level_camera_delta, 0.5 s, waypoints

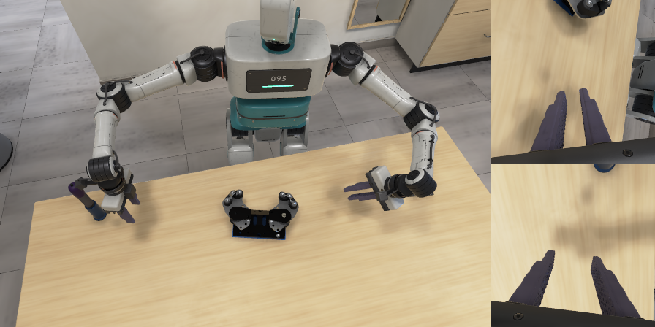R -376 965 441, 0 100 0, 7 0 100, 55. L 347 977 510, -45 83 32, -47 -53 71, 20. Base. Camera 1114, -1 84 54, 100 1 0

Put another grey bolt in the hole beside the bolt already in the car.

R500500500 L640518541540463457499 B500500500
